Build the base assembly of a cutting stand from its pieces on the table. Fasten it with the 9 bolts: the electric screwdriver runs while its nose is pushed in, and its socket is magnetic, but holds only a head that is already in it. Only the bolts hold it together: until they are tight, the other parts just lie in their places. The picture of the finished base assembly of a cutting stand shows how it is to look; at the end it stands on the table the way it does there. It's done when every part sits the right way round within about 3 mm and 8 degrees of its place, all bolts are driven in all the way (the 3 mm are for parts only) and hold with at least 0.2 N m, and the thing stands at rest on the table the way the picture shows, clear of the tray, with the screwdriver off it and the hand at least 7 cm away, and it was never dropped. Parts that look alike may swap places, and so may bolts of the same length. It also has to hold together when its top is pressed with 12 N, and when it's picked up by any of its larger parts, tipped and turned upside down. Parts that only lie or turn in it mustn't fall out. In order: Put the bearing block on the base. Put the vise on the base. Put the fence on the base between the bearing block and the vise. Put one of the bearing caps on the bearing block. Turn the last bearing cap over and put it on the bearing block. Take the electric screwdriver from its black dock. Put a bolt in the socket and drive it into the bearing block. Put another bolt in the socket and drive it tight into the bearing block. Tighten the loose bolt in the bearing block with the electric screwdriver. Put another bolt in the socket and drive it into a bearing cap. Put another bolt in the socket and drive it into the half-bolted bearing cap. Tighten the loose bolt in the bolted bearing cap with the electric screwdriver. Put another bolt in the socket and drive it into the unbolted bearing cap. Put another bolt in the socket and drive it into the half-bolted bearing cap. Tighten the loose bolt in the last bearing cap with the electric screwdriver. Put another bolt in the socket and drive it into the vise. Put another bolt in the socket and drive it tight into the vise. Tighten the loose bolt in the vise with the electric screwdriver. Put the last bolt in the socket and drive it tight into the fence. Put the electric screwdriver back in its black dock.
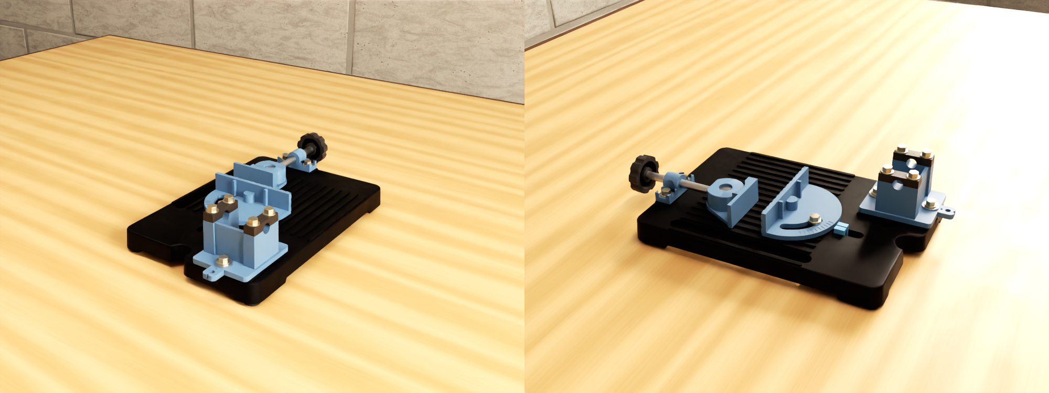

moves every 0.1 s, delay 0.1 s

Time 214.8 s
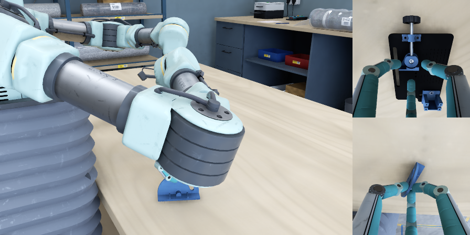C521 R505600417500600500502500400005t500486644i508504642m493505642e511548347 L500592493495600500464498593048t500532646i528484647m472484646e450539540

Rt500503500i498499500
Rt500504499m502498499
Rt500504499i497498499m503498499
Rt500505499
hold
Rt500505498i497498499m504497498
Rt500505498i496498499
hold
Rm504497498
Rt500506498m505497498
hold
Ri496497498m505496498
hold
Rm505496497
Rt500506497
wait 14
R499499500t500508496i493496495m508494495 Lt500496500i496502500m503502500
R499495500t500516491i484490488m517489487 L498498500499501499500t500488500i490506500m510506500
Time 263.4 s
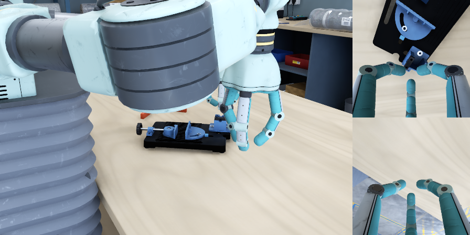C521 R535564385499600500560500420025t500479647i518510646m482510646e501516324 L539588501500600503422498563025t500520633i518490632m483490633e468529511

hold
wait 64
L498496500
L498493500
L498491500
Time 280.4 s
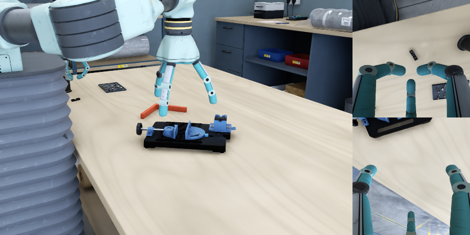C521 R505563441499600500560500420142t500418647i571541647m429541647e472516380 L398592601500600500428500570025t500520633i518490632m483490633e332528626

L499526500
L499516499
L499506500
L499502499
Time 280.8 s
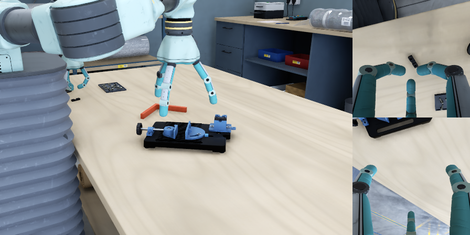C521 R506563441499600500560500420142t500418647i571541647m429541647e472516380 L398601601500600500428500570025t500520633i518490632m483490633e332531625

hold
hold
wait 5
L499500500
L499503501
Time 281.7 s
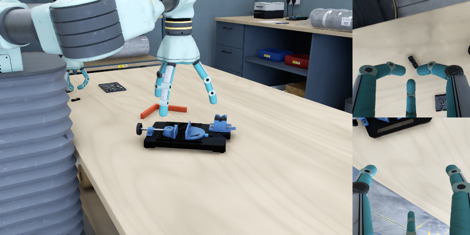C521 R506563441499600500560500420142t500418647i571541647m429541647e472516380 L398601601500600500428500570025t500520633i518490632m483490633e332531625

L500509501
L500517502499500500500
L501523502
L500523501
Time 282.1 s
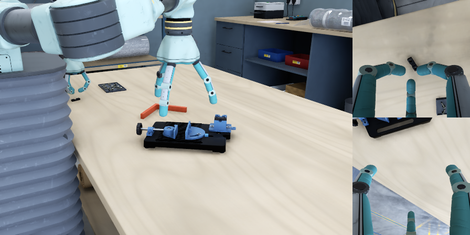C521 R506563441499600500560500420142t500418647i571541647m429541647e472516380 L398606602500600499428500570025t500520633i518490632m483490633e333532625

L500519500500499500500
L499513500
L499509500
L499505500
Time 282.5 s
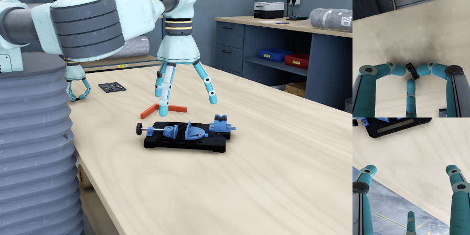C521 R506563441499600500560500420142t500418647i571541647m429541647e472516380 L398613602500600499428501569025t500520633i518490632m483490633e334536625

hold
hold
Lt500495500i496503500m504503500
hold
Lt500495500m504503500
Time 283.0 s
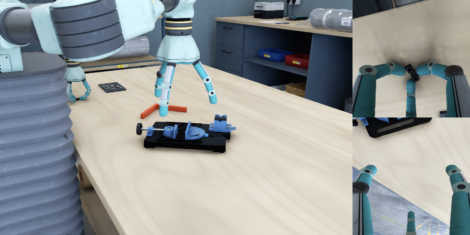C521 R506563441499600500560500420142t500418647i571541647m429541647e472516380 L398614602500600499428501569023t500520633i517490632m483490633e334536625

Lt500500499i499500499m501501499
Lt500500499i498501499m502501499
hold
Lt500498499m502501499
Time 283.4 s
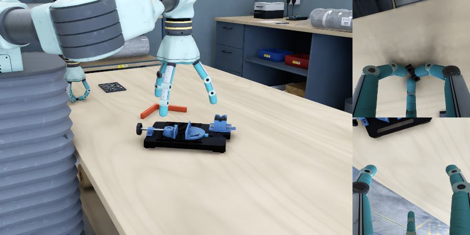C521 R506563441499600500560500420142t500418647i571541647m429541647e472516380 L398614602500600499428501569016t500516632i514492632m487492632e334536625

hold
Li499501499
hold
hold
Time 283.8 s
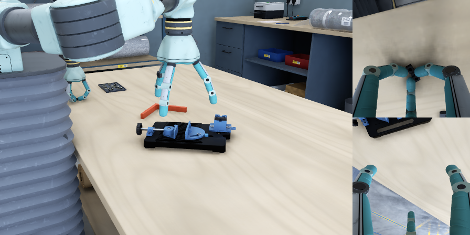C521 R506563441499600500560500420142t500418647i571541647m429541647e472516380 L398614602500600499428501569014t500516632i513492632m488492632e334536625

hold
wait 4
Li499501500
hold
hold
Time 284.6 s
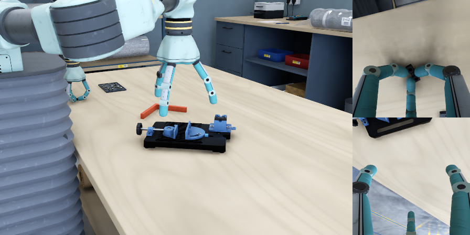C521 R506563441499600500560500420142t500418647i571541647m429541647e472516380 L398614602500600499428501569014t500516632i513492632m488492632e334536625

Lm501502499
hold
hold
hold
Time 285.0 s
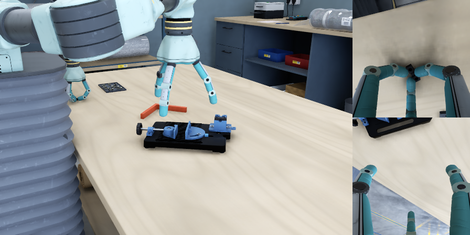C521 R506563441499600500560500420142t500418647i571541647m429541647e472516380 L398614602500600499428501569014t500516632i513492632m488493632e334536625

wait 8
Rt500506500i495497500m505497500 L499497500
Rt500512500i490494500m510494500 L499493500
R499499501501500500500t500512500 L499487499i499501499m501501499
R498499503502501501500t500509500i492495499m509495499 L500479499
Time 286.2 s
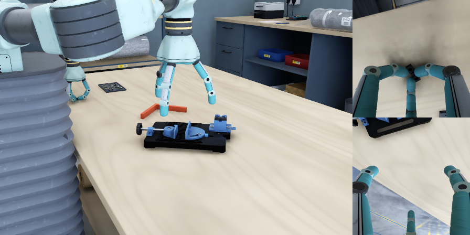C521 R506563441499600500560500420136t500424647i566538648m434538647e472516380 L398613602500600499428501569014t500516632i513492632m488493632e334536625

R496499506503502502500t500506500i492495499m509495499 L500472500
R494500511505503503500t500505500i491495500m509495500 L500467500m501501500
R493500515507503504500t500505500i490495500m510494500 L499462500
R491500519509504506500t500506500i490494500m511494500 L500452500
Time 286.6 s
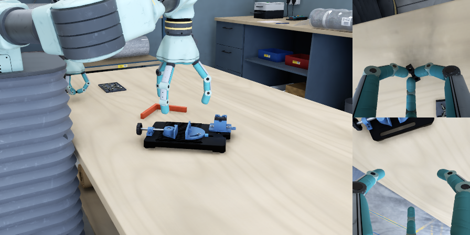C521 R505564443497600503559504419112t500435647i555532647m446531647e472517381 L398604602500600499428501569013t500516632i512492632m488493632e332532625

R489500523511505507500t500507500i490494500m510494500 L500442500
R488501527512507509500t500508500i490494500m510494500 L500436500m501501499
R487502529513507509500t500508500i490494498m510494496 L499433499
R487501529514507510500t500508499i490494493m511494492 L499433499
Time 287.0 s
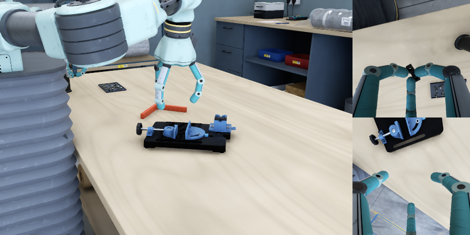C521 R501564452490598516553519417089t500443647i544525647m457524647e473519382 L398585602500600499428501569013t500516632i512493632m488493632e332527626

R486501529514507510500t500508500i490494490m511494488 L499433499e512481503
R486501530514507511500t500509499i489494488m510494489 L499434499
R486501530513506511500t500512493i490494491m510495493 L502437496498500500500
R486503530513506511500t500512490i490495495m509495497 L509447490494499498500
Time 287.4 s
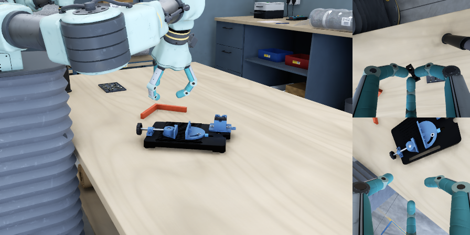C521 R496565463480592533542539418061t500453647i530517637m471516636e474522383 L398561602501600499428501569013t500516632i512493632m488493632e334520626

R487502530513506511500t500512487i491495498m505497499 L517458482489499495500
R486502530513506512500t500511492i495497500m505497500 L528474472483498491500
R486501530513506512500t500509496i496497500m504497500 L537487464478497489500e524512503
R486501530512506512500t500507499i497498500m504498500 L543496458474496488500
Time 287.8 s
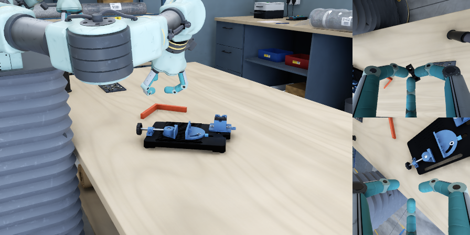C521 R491566475470582549529557423037t500468634i520512632m479512633e475526385 L404545596506599488427513567013t500516632i512493632m488493632e342517628

R486502531512505512500t500505500 L545499456471496487500
R486502531512505513500t500505500 L545500455470496487500
R486502531512505513500 L544501455470496486500
R486501530512505513500t500505498i496498498m504497498 L544501455470496487500
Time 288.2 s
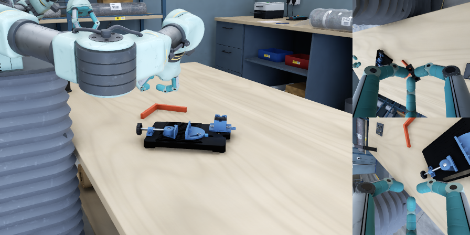C521 R486566487462568562514571431027t500476633i517510632m483510633e476533387 L421544580521587457429544554013t500516632i512493631m488493632e351526628

R486502530512504513500t500507496i491495495m509495495 L545501455470497487500e523543493
R486502531512504514500t500508496i490494494m510494494 L546501455470497487500
R487503531512504514500t500499502i503502502m497502502 L546502454470497488500
R487502531511503514500t500497503 L546502454470497488500
